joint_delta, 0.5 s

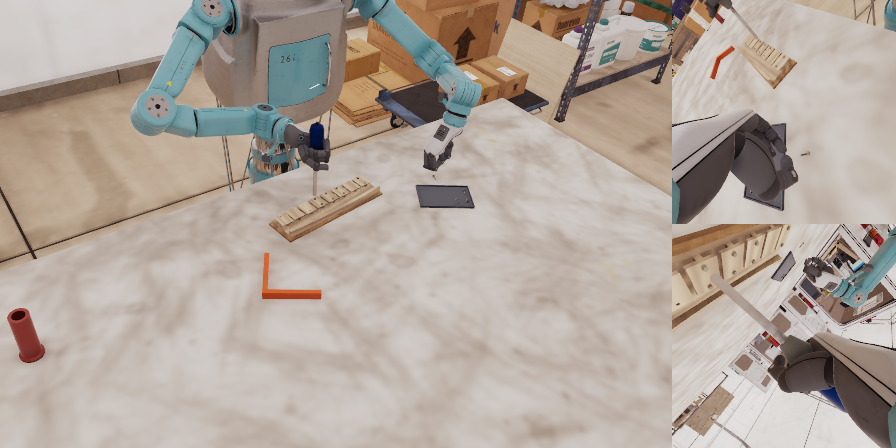R joints 59 53 -94 131 -47 -66 12, 503 -166 174, 94 -33 -2, 33 94 0, 0, tips 37 63 103, 20 34 73, 6 33 72. L joints 53 33 -41 85 64 -87 -53, 529 222 46, 3 29 -96, -11 95 29, 0, tips 18 -36 106, 18 -58 107, 7 -44 74. Torso joints 259. Base. Camera 1548 -922 1060, -61 47 -64, 57 82 6

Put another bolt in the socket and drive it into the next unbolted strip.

R501501501502505500499500t498503499i502512483m500511485 L567445516243679414121499t500500500i500500500m500500500
